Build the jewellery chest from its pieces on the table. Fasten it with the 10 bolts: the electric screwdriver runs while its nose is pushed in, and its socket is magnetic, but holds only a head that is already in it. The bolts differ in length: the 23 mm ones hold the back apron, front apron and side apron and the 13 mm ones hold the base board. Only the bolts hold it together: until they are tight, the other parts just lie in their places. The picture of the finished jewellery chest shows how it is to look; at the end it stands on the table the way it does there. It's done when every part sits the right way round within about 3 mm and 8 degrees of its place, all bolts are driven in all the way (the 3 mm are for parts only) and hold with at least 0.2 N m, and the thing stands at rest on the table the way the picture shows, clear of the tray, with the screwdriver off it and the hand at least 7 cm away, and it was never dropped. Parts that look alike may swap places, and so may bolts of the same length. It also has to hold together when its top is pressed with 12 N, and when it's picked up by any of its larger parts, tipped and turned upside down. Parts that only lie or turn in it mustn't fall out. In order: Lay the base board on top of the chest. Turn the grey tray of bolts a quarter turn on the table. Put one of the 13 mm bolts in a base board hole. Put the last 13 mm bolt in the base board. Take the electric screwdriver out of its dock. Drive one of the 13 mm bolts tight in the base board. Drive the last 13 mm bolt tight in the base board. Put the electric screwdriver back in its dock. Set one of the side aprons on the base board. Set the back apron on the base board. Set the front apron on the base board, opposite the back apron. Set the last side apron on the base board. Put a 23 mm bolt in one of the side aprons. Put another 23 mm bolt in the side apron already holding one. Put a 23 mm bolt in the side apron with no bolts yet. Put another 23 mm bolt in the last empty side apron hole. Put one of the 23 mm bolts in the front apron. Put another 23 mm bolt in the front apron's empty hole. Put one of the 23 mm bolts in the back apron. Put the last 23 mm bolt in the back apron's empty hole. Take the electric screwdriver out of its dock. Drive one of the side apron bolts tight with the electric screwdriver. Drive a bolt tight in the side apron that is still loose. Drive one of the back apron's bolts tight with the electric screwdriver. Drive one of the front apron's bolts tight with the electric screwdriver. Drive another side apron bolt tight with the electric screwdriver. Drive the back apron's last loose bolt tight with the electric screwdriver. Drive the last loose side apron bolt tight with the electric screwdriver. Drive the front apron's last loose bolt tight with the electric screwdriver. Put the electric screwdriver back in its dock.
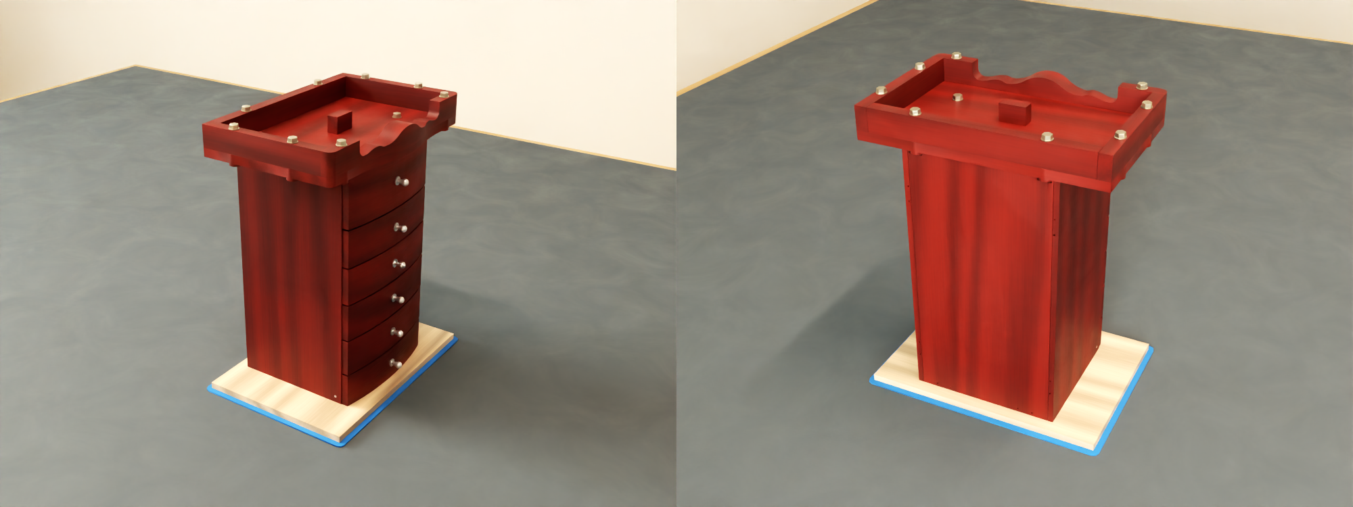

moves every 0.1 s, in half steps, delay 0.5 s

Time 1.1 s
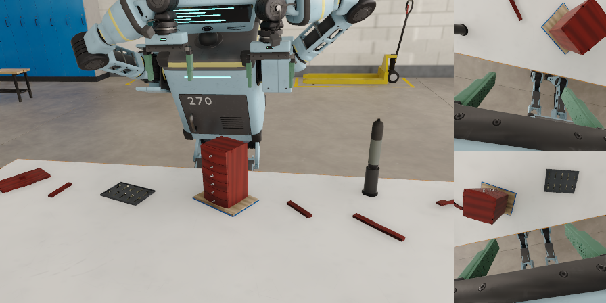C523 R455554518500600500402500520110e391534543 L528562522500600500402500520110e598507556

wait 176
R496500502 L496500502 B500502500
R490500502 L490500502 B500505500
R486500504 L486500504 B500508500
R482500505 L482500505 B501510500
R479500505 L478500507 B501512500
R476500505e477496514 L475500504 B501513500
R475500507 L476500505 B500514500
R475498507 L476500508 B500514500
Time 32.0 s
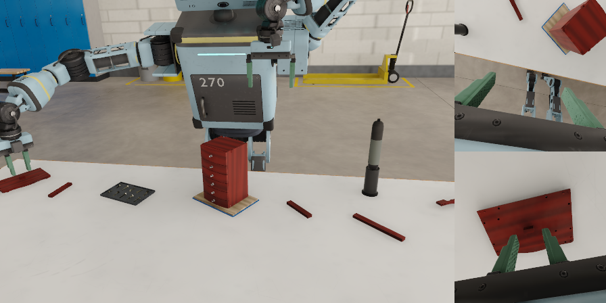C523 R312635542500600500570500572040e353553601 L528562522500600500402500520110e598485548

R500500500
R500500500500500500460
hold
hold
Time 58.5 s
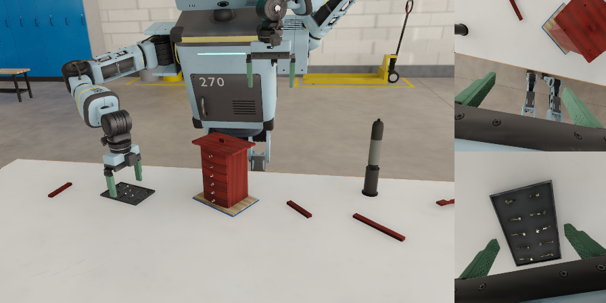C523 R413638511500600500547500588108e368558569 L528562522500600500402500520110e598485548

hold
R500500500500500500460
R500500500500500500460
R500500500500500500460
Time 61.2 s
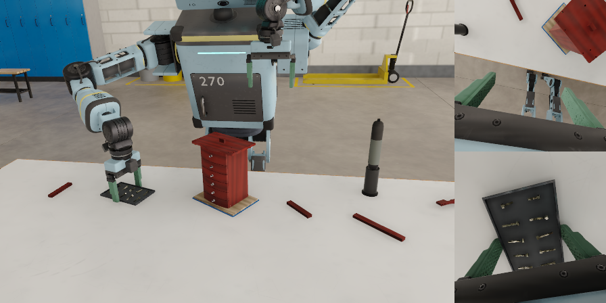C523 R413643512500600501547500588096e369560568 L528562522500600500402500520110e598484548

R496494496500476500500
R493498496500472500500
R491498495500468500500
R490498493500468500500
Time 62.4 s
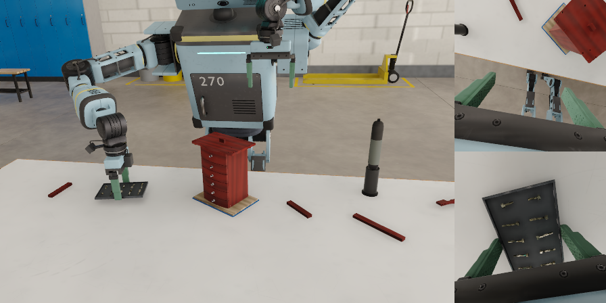C523 R409639509500600500495500600096e368558568 L528562522500600500402500520110e598484548

R490494493500464500500
R490492493500464500500
R491492492499466501500
R493494493499466501500
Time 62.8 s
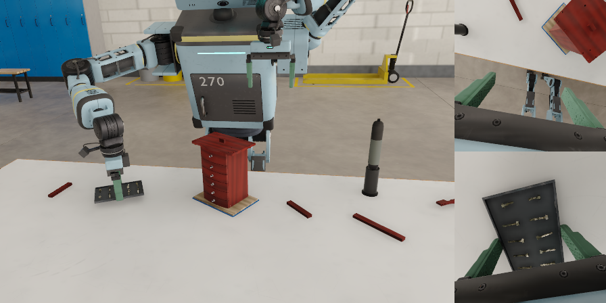C523 R407639507500600500468500595096e368557568 L528562522500600500402500520110e598484548

R493494493500464500500
R490492493500466500500e503492494
R488492492500466500500
R490494493500466500500
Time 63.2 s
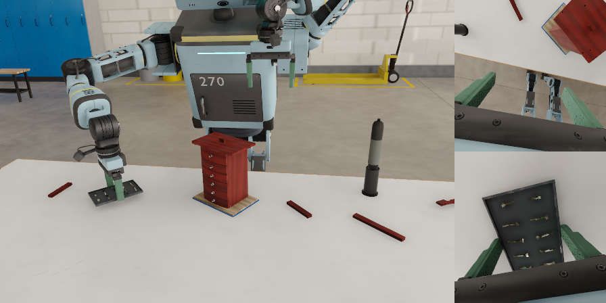C523 R405639506500600500443500582096e368557568 L528562522500600500402500520110e598484548

R491496495500466500500
R491496495500468500500
R494498495500472500500
R496500496499478501500
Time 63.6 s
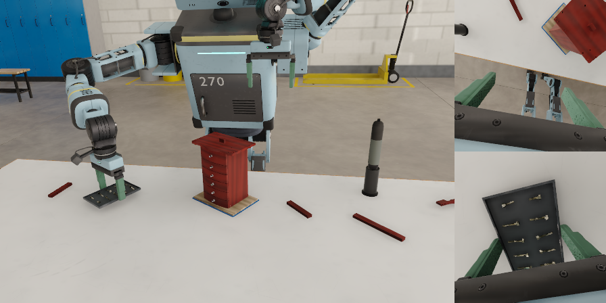C523 R402638504500600499423500564096e369556568 L528562522500600500402500520110e598484548

R499500499499484501500
R500504500500490500500
R500506500
R501508501
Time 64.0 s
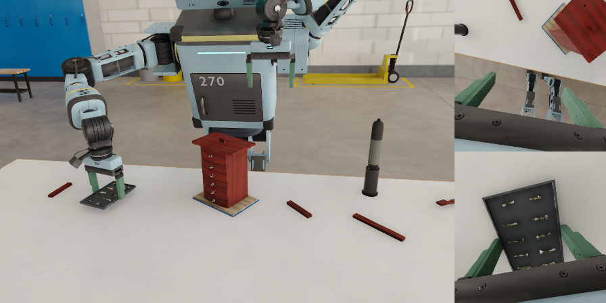C523 R400639502500600500409501542096e369556567 L528562522500600500402500520110e598484547

R501508501500500500500
hold
R500496500
hold
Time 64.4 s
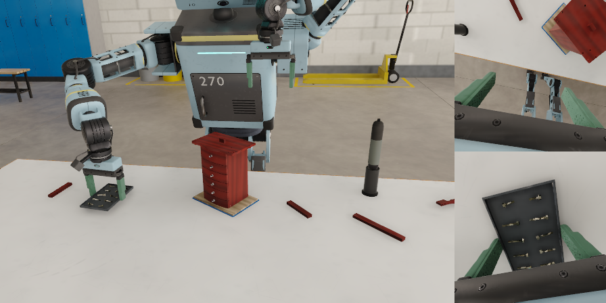C523 R400640501500600499404500529096e369557567 L528562522500600500402500520110e598484548

hold
hold
hold
hold
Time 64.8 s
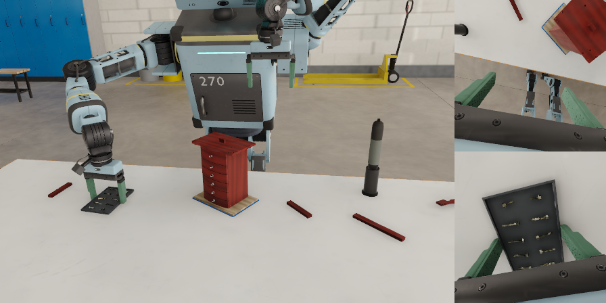C523 R400643502500600500404500529096e370558566 L528562522500600500402500520110e598484548

hold
R500500500500498500514
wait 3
R500500503
R500488503
R500474503500502500500
R501468501500506497500
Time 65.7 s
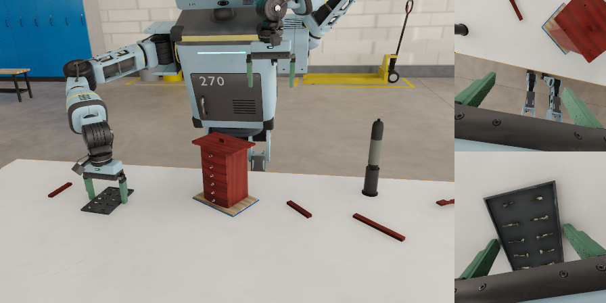C523 R400643501500600499404500528110e370558566 L529562522500600500402500520110e598484548

R503472500498512493489
R500480497496522486500
R498484493495532479478e484494521
R494486492496538475500
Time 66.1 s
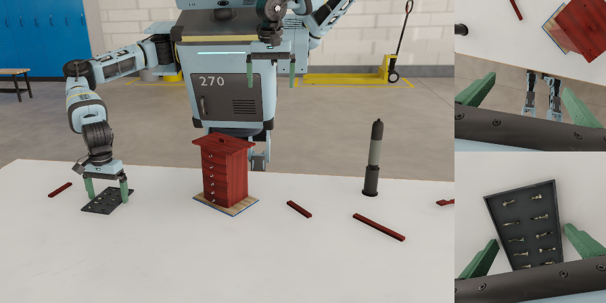C523 R400642502500600500404500528110e370557567 L528562522500600500402500520110e598484547

R492486488497542470468
R489486485498544469500
R488488486501544469476
R488490486503544467500
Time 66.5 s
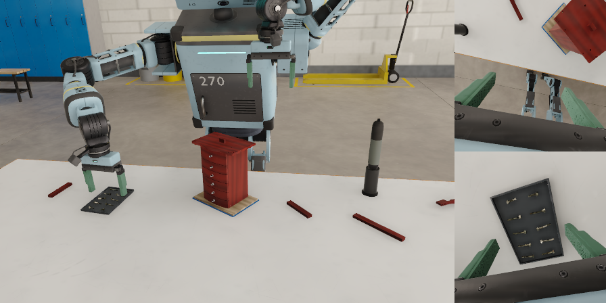C523 R400636502506600498407506537110e367555569 L529562522500600500402500520110e598484547

R488492486507544466489
R488492486508542464500
R486494485508540464490
R485494484511538464500
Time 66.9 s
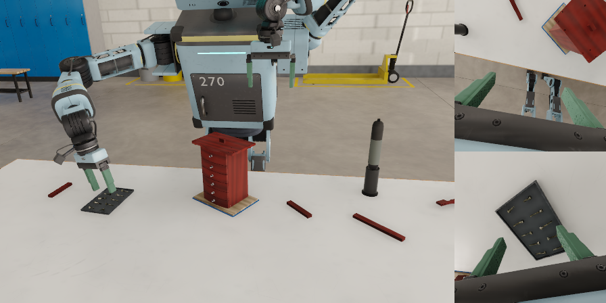C523 R398633499525596491427525564078e364556575 L528562522500600500402500520110e598484548

R485492484515536462489
R486494485518534462500
R486496485518534462491
R488500486518530462500
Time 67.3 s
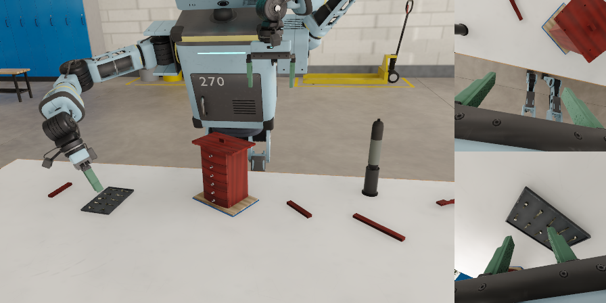C523 R396631496545588483461536584056e362559578 L528562522500600500402500520110e598484548

R491506489518526465496
R497510492517520472500
R498512496512514481500
R499520499507508490500
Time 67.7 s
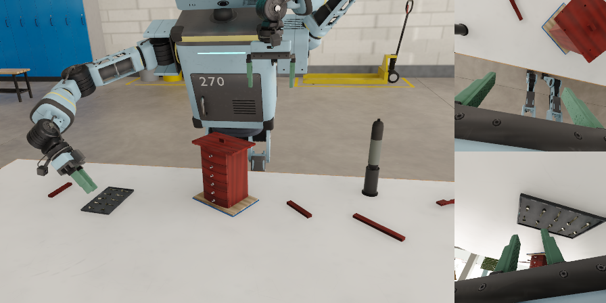C523 R393629493563574477497532595035e364564578 L528562522500600500402500520110e598484548

R500526500
R501518499
hold
hold
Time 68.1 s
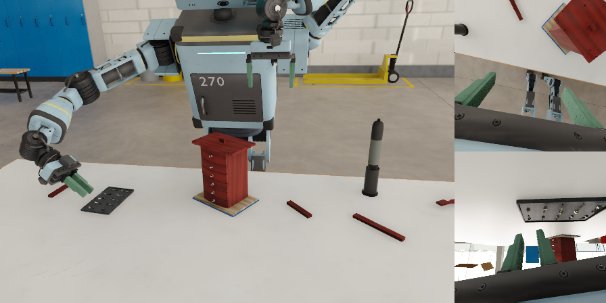C523 R391630490575560472523516596022e367570575 L528562522500600500402500520110e598484548

hold
hold
hold
hold
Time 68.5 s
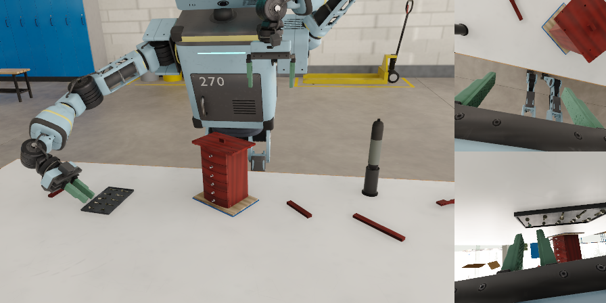C523 R391634490577557471527512596022e370573574 L528562522500600500402500520110e598484548

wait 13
R501504501500502500492
R504514498500504500500
R506522497500506500491
R503520497500506500500
R500512500
R499508499
R501508499
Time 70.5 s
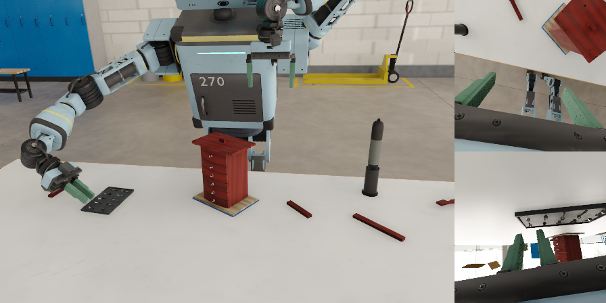C523 R391635490576557471527512595022e370573574 L528562522500600500402500520110e598484548

R501508499
R500508500
hold
hold
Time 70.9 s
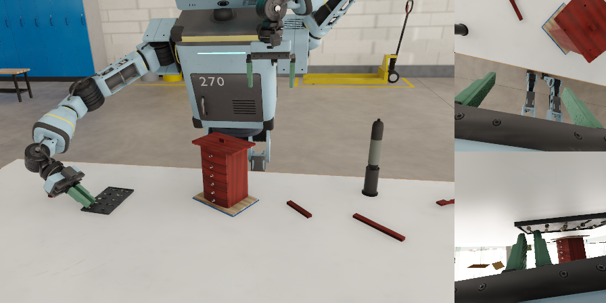C523 R391638490575557468530512594013e370575574 L528562522500600500402500520110e598484548

R500502500500500500487
hold
hold
hold
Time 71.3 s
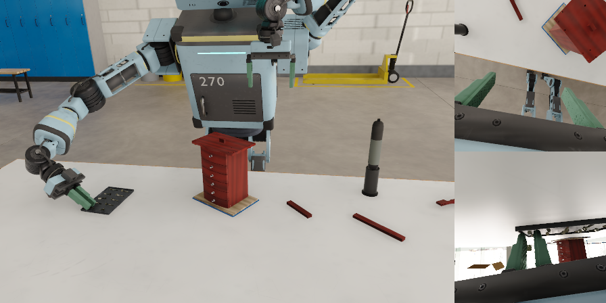C523 R392640489575557468531512594013e371576573 L528562522500600500402500520110e598484548

hold
hold
hold
hold
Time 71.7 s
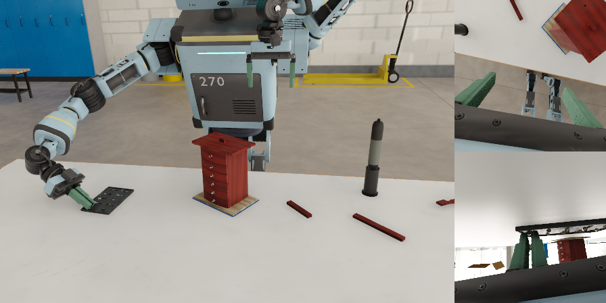C523 R391640489575557468531513594006e371576573 L529562522500600500402500520110e598484548

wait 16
L501500496499500501500
L504498487494502503500
L506496478490504505500e509498511
L507492471486506506500
L508490464482508508500e515498519
L510488456479510508500
L513482450476512508500e523500526
L518478444472514510500e526500531
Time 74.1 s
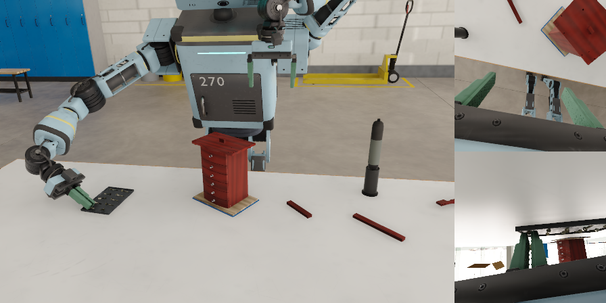C523 R392640489576557468531513594006e371576573 L529562520499600497402499521110e599485548

L521472441467516510500e530502535
L525466436464520508500e534506536
L529462435459522506500e536512538
L531456436455524505500e539514540
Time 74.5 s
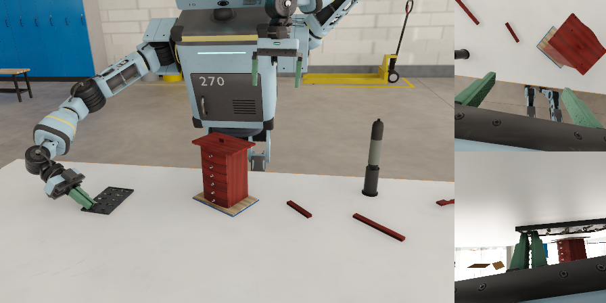C523 R392640489576557468531513594006e372576573 L531560511492598484404497528110e603485552

L534448439452526503500e540518542
L535444443450528498500e540522542
L537442447447530496500e540528542
L536438454444530493500e542532543
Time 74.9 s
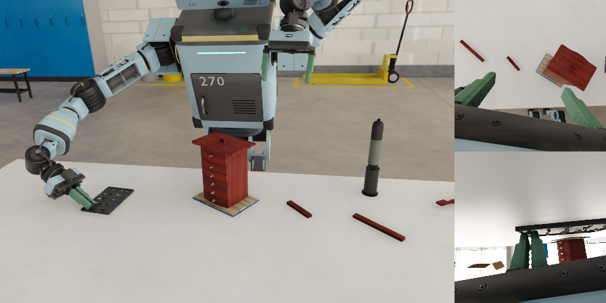C523 R392640489576557468531513594006e372576573 L536553497481590461409499542110e609486559

L533438463441532490500e542538540
L530438473440534486500e542544537
L526440483438534482500e540550533
L519444493435534479500e538554529
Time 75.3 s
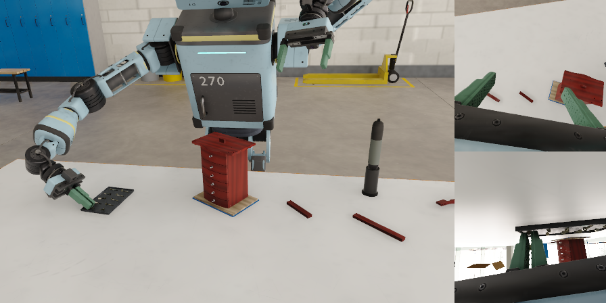C523 R392640489576557468531513594006e372576573 L544541484470571436420517557110e618490568

L510448504432536477500
L501452514428536473500
L493456526425534470500
L485462535423534469500
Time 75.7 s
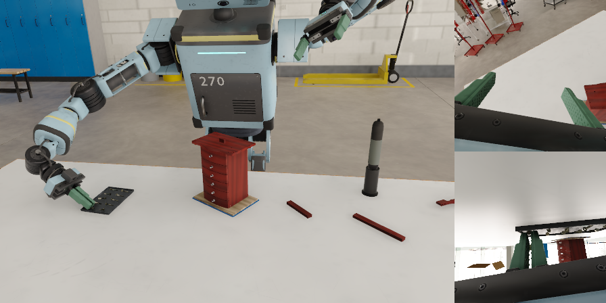C523 R392640489576557468531513594006e371576573 L551527477456541421439551561110e627498576

L478468542420534466500
L471476550416534465500
L466486556412534464500
L465498560412532464500e507558474
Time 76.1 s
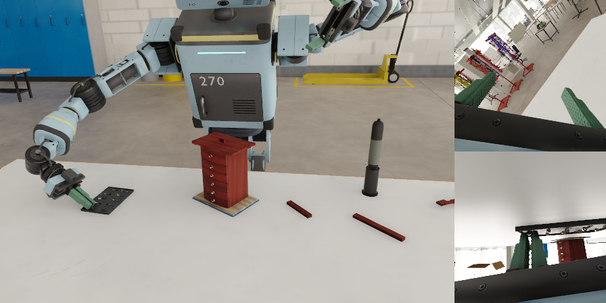C523 R392640489576557468531513594006e372576573 L553516479438509422468588536110e635511582

Re497496500 L462510563410530462500
L459522563409532464500
L461538562412534464500
L463548559412534464500
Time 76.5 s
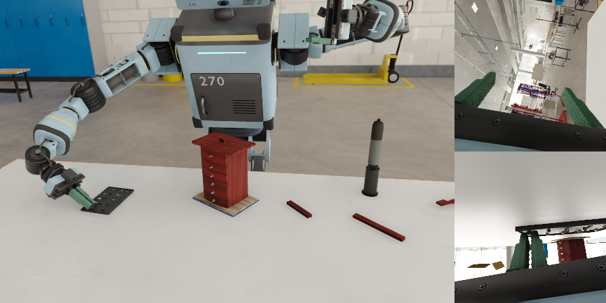C523 R392640489576557468531513594006e372576573 L548510490419485444496598479110e639525581

L466562553413536465500
L471572547415538463500e486528450
Re500498500 L478578539417538463500e483512453
L485582529422540464500
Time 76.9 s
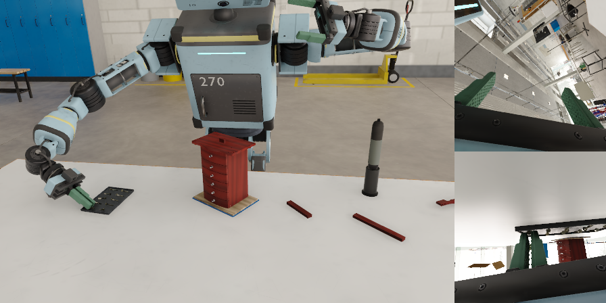C523 R392640489576557468531513594006e371576573 L539513504404484478508560421110e640536575

R500504503 L490592532411550458500e477498445
L500590518411552455500
L510584501431546460500e478486453
L519574490441544461500
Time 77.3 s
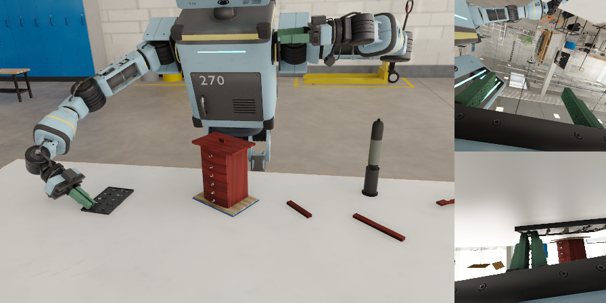C523 R392640489576557468531513594006e372575573 L532527515401507509491499400110e638543565

L526562483446542462500e480480463
L531556477451540461500
L535546473456538463500e480476471
L537538468461536462500
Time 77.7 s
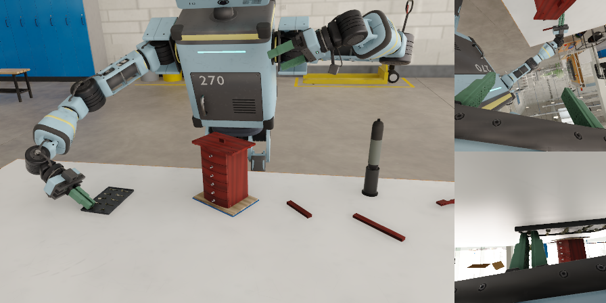C523 R392640489576557468530512594006e372575573 L532546519415545526453455424110e634543555

L539526468466532464500e482472478
Re493504505 L539520468470528465500
L538510467474526466500e485474484
Re493504505 L535506470480524468500
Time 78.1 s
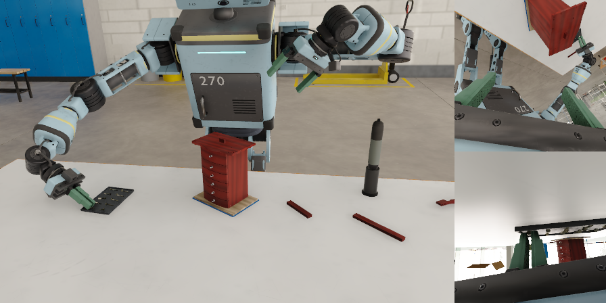C523 R392640489576557468531513594006e372575573 L538560515441577525420451465110e629540547

L532496470482520473500e488470492
Re493504505 L531504477486516477500
L524492479488512481500e493476496
Re497504503 L519500485492510482500
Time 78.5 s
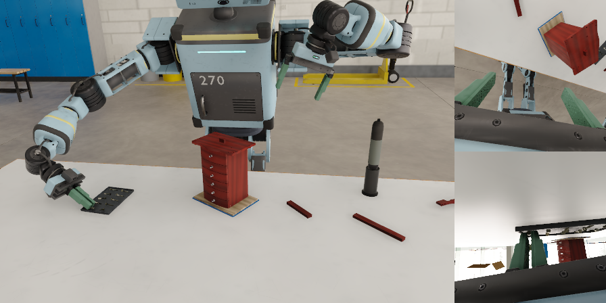C523 R392640489576557468531513594006e372575572 L547566508470594514405470497110e625535542

L513492485492508488500e494484497
L511500494497504492500
hold
L500504500500500497500
